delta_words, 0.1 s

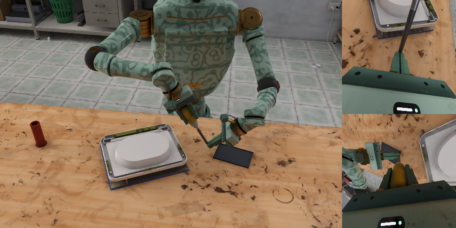R 75 739 954, 50 87 -6, -86 48 -15, 33. L 159 864 946, -71 70 9, 12 0 99, 1. Base. Camera 937, 0 60 80, 100 0 0

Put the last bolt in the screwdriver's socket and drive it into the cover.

R down 1 tipaway 0 close 33 L left 2 up 3 tipleft 1 close 1 B500500500
